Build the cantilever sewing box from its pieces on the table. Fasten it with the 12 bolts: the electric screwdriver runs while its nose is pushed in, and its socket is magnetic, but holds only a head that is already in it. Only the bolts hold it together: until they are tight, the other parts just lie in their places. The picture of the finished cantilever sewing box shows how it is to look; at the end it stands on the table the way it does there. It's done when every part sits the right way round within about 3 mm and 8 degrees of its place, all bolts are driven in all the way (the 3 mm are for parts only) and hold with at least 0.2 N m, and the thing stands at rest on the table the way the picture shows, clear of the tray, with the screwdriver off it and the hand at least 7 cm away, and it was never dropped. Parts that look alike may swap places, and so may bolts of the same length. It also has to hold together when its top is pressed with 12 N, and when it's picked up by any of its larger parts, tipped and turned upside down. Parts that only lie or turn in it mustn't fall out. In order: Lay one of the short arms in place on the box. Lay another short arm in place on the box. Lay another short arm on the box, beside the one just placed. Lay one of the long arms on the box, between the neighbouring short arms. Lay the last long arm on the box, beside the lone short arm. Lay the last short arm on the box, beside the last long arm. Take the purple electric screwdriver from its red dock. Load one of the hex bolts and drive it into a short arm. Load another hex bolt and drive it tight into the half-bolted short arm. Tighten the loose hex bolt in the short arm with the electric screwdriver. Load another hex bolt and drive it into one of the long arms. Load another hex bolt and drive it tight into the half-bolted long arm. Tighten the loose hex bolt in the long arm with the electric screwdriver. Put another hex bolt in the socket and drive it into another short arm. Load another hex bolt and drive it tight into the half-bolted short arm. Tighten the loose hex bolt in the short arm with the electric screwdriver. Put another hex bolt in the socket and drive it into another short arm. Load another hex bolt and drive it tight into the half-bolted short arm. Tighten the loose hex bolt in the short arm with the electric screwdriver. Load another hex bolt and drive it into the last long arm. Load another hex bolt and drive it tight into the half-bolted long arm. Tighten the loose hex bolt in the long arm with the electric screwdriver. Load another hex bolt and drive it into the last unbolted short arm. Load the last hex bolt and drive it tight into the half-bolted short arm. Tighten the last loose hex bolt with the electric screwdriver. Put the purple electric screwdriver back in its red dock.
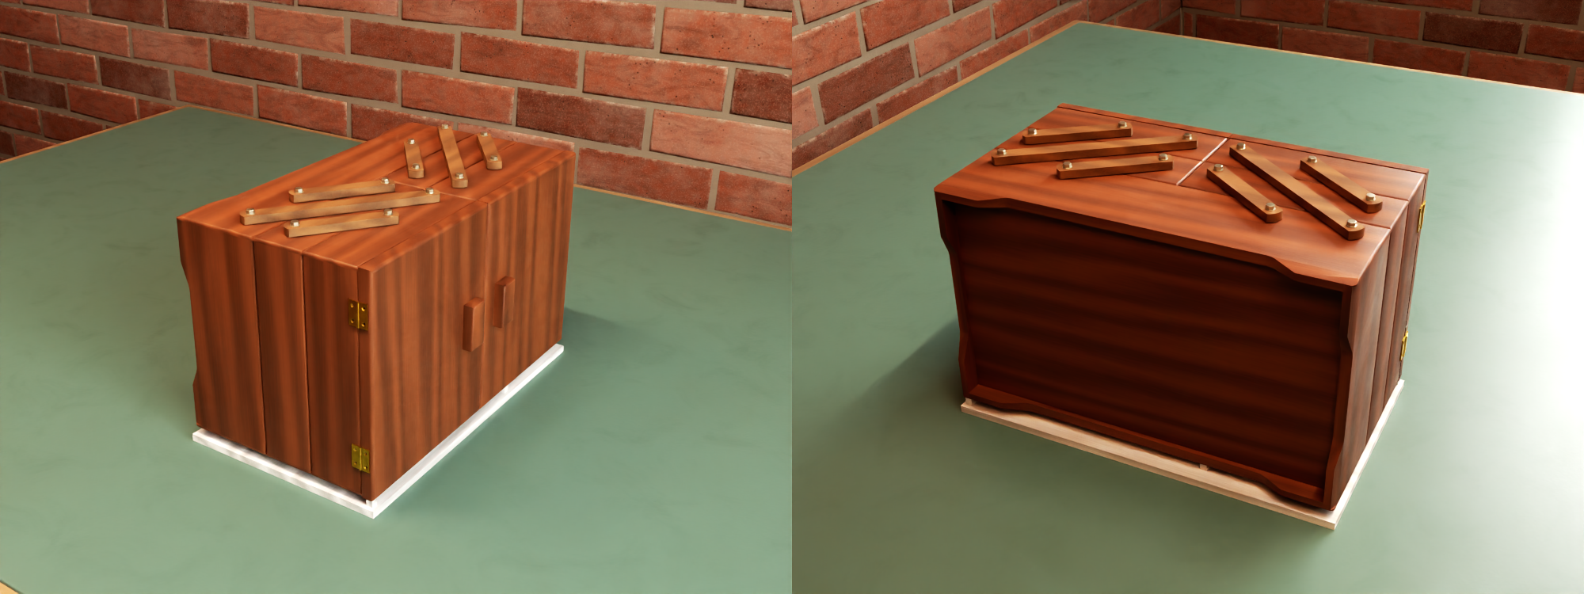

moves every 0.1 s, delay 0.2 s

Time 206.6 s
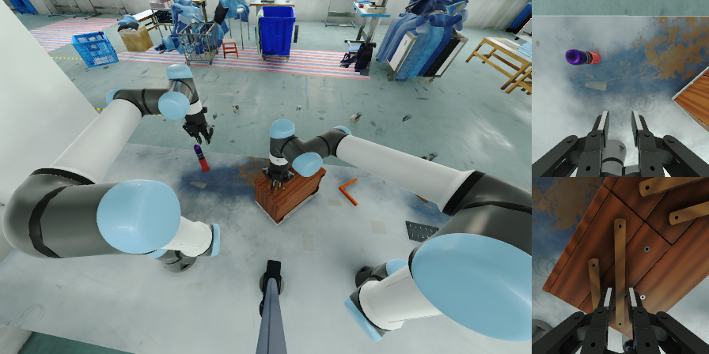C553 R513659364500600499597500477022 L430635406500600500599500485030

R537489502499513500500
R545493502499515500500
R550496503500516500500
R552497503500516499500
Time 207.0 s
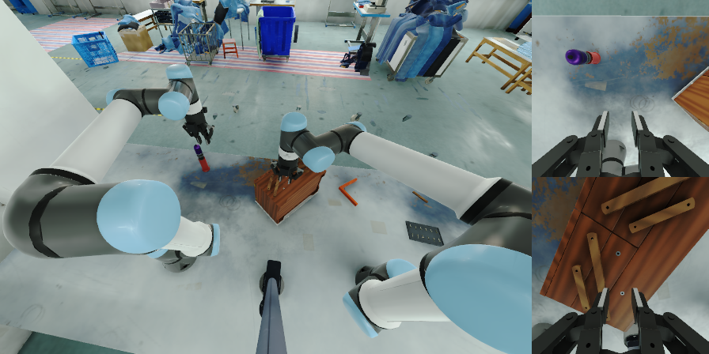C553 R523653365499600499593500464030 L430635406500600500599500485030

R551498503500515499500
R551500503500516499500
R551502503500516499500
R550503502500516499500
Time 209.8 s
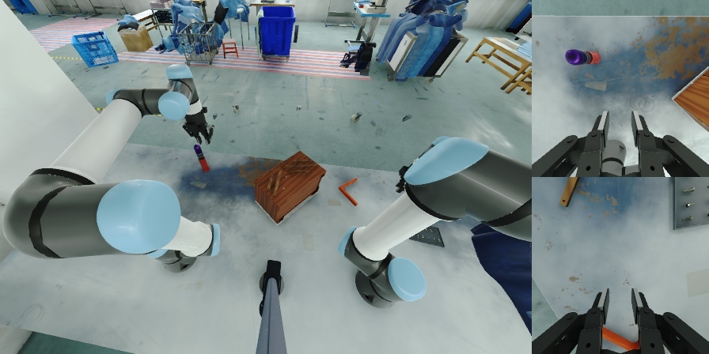C553 R672687376498600500456499410030 L430635406500600500599500485030

R548508507500515499500
R544509508501515499500
R539510509501515499500
R534510508500516499500
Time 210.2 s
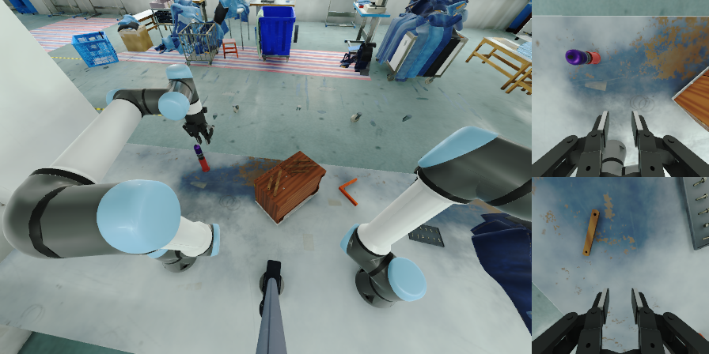C553 R693691380498600500436499423030 L430635406500600500599500485030

R526509505500515499500
R518510504500511499500
R511509503500506499500
R504505501
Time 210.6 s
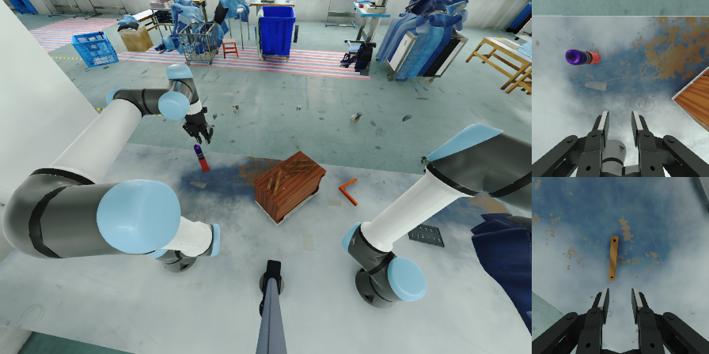C553 R708695383499600500420499440030 L430635406500600500599500485030

R501501501501501500500
hold
R500500500
hold
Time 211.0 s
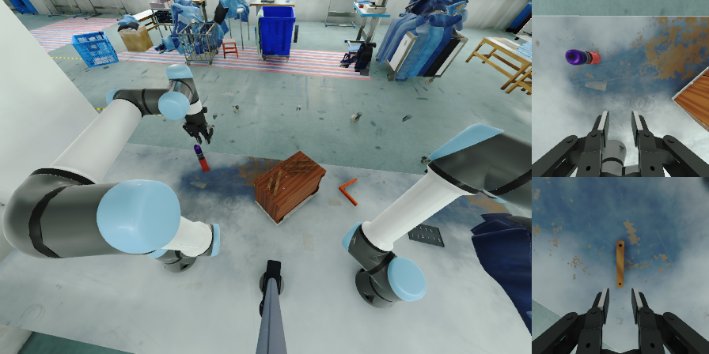C553 R711698383499600500417499444030 L430635406500600500599500485030

hold
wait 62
R501501498500500500494 L501498500
R505505493 L503491501501499499500
R509509488 L506486503503497498500
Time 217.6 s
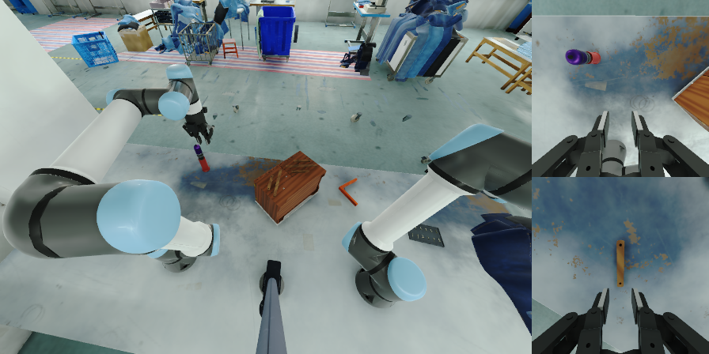C553 R711698383499600500417500445030 L430635406500600500599500485030

R511512485 L511487504506494495500
R511514484 L517491504509491493500
R509516486 L522494504511490492500
R505516490 L526495504511490491500
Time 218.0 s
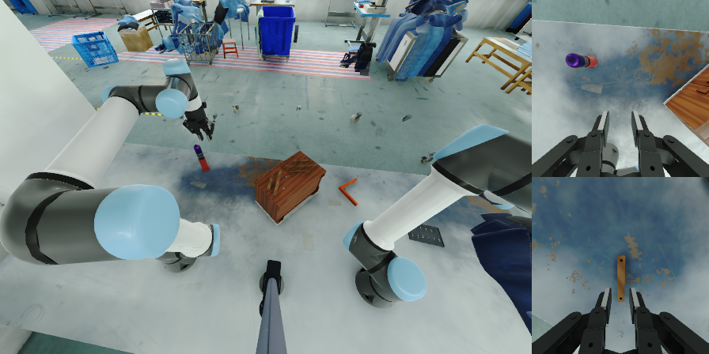C553 R715702378499600500417499445024 L433630407505600507600496492030

R503514495500501499500 L527496504511491489500
R501510498 L528497504511491489500
R500505500 L529499505510491488500
R500501500500500500476 L530499506510492487500
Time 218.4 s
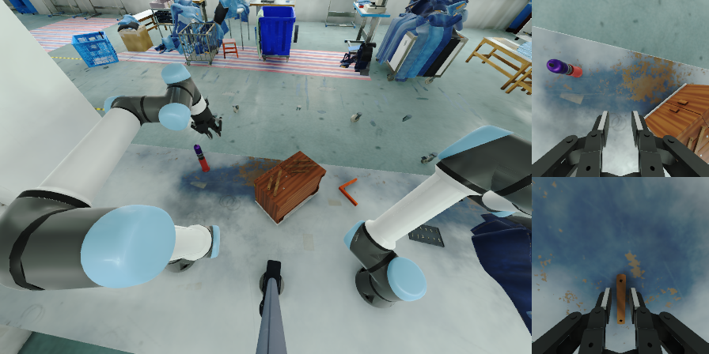C553 R717708374499600501416500445024 L445628409516596524598482505030

L530500507510492487500
R500500500 L531499506509493486500
L529500504508494485500
L528499502509494485500
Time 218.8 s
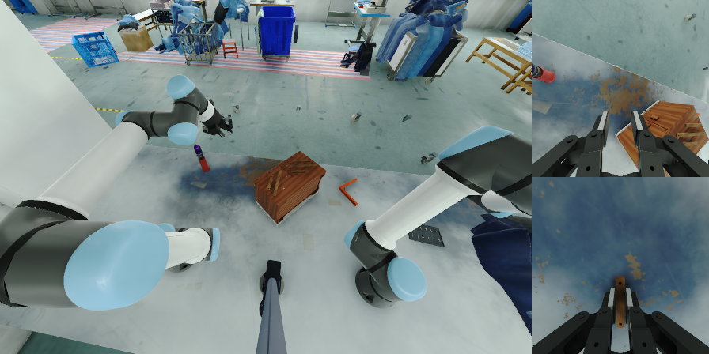C553 R717709374499600501416500446011 L458628412529587539592464513030

L528499500508495484500
R499497500 L529499498508496483500
R497488500500499501500 L529500496507497483500
R492479501500498504500 L529501494506499483500
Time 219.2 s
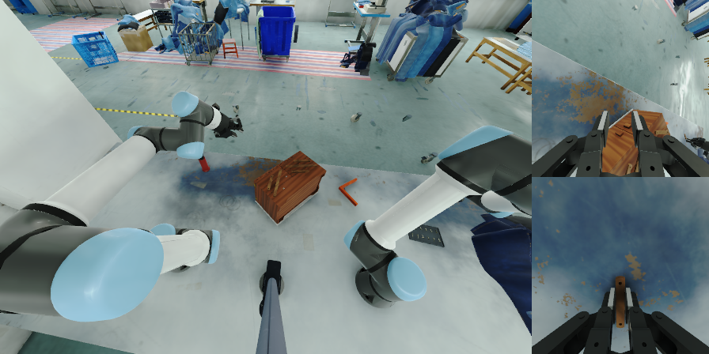C553 R717709374499600501416500446011 L470627412543574551581443515030

R480475502500497508500 L528500491506500483500
R468474503501496511500 L527500488505500483500
R460472503501495512500 L526500485504501482500
R456471503500495513500 L524501484504503482500
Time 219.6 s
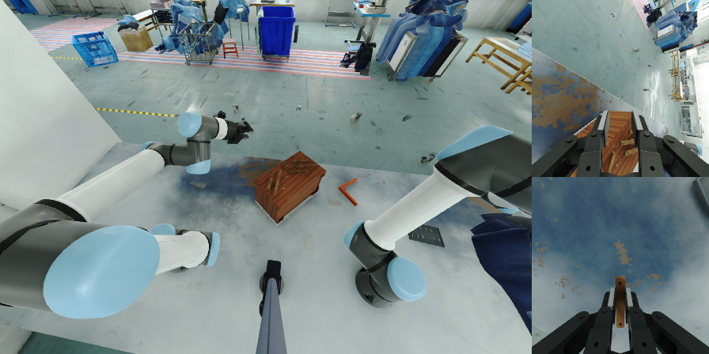C553 R711700375492600501418494443011 L482627409557557558564424512030

R454475504499496513500 L523502483504504483500
R451479504499496513500 L522503483503505483500
R450480504499496514500 L520501482502507483500
R450481504499496514500 L518499483501509483500
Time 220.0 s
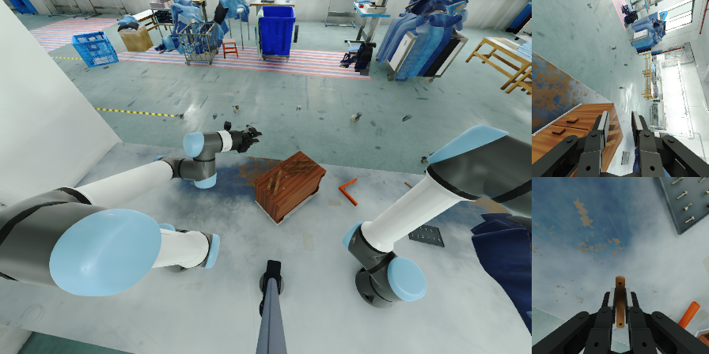C553 R692689377475597500424481437011 L493627401571538559543410506030

R450482504499496514500 L516498485501510484500
R449482504499497514500 L515498488500511485500
R448481504498497514500 L514499491500512485500
R449480504497497513500 L513500494500513486500
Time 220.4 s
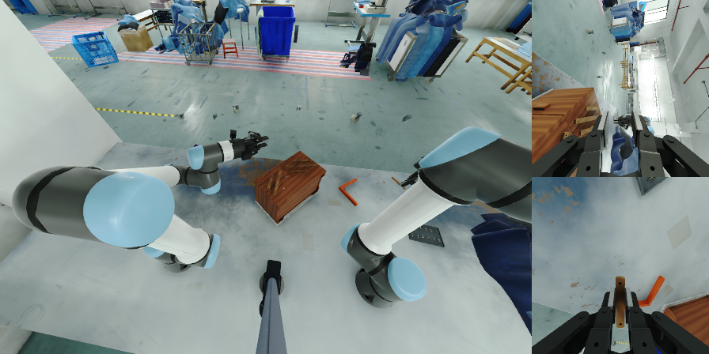C553 R670680378458591497433467434011 L500626394584519550522402500030

R449481505497497514500 L512501495499515488500
R451482506497498514500 L511501496499514490500
R451482505496498514500 L510501500500509494500
R451480505496498513500 L509501502
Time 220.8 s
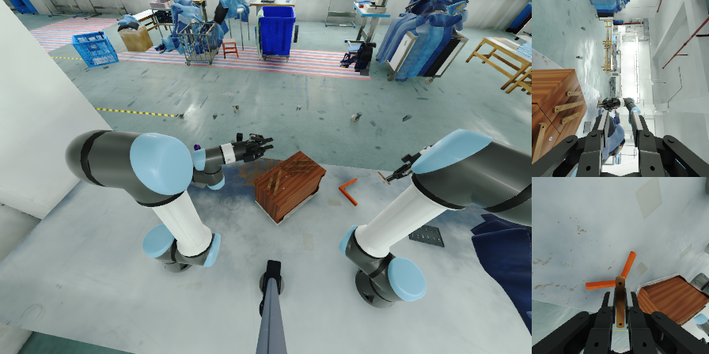C553 R648672380442581492443453433011 L506626391594504534504400500030

R451480506495499513500
R452481506495499513500
R450482505494499514500
R450482505494499513500 L500500500
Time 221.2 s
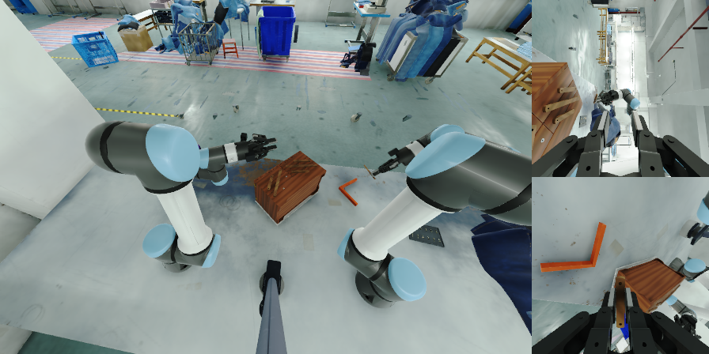C553 R627664382429569485454439435011 L509626391596500529500400500030

R449482504493500512500
R449481503493500512500
R451481504493500512500
R452481505492500511500
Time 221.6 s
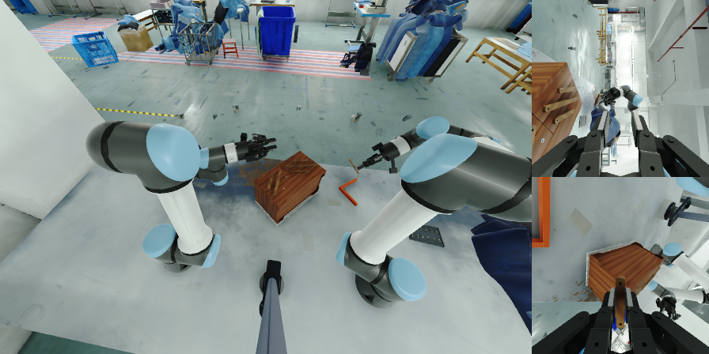C553 R605656384419554479466427441011 L509626391596500529500400500030

R453481505491501511500
R452481504491501511500
R453480504491501510500
R452479505490502509500
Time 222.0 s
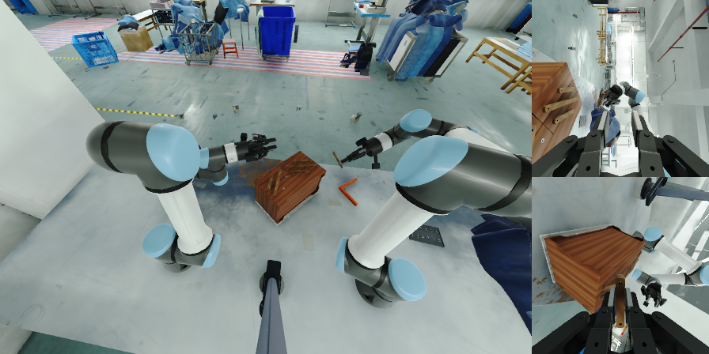C553 R584647386412539473478416450011 L509626391596500529500400500030

R450479505489502509500
R450479505489502509500
R451480505489502508500
R452481505488502507500
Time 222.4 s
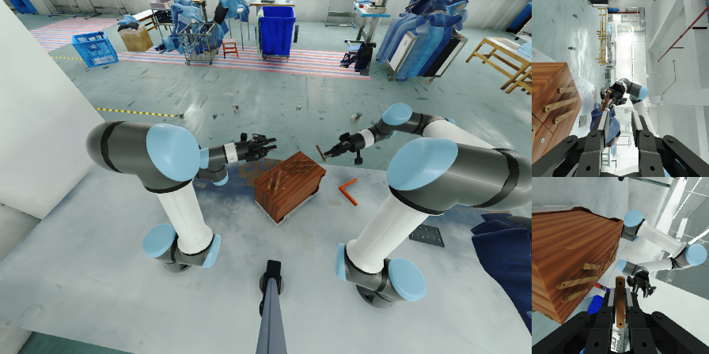C553 R563638388408524470488408464011 L509626391596500529500400500030

R455483504488502506500
R459485502488503505500
R465488501487503505500
R470491500487502504500
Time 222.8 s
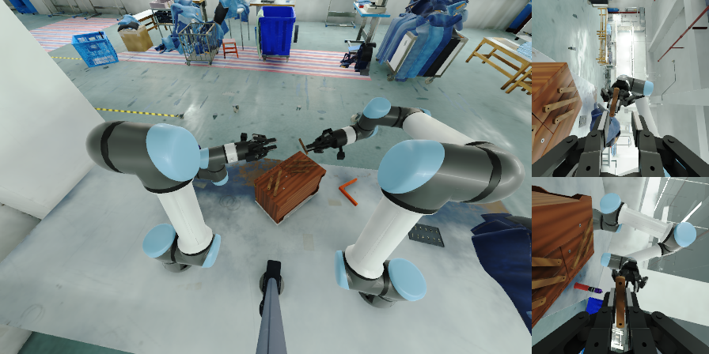C553 R545631389406512469495403478011 L509626391596500529500400500030

R476494500489502503500
R481496500491502502500
R487499499494501501500
R492500499
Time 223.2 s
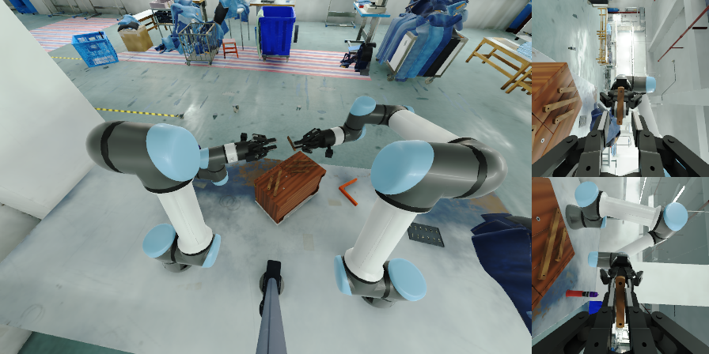C553 R531626389404502471499400497011 L509626391596500529500400500030

R497500499
hold
hold
hold
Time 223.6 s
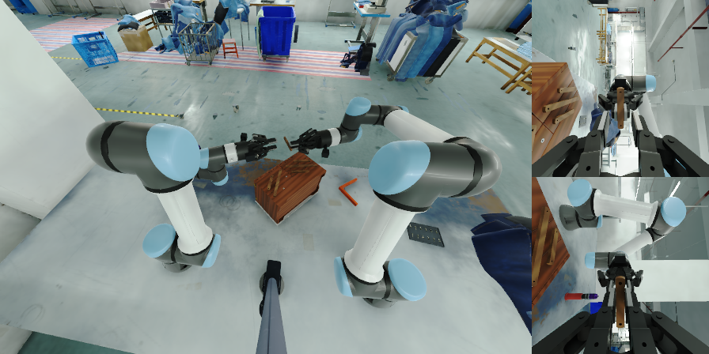C553 R528626389404500472500400501011 L509626391596500529500400500030

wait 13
L502500501499500500494
L506500502
L510500504
L513500506
L515501506
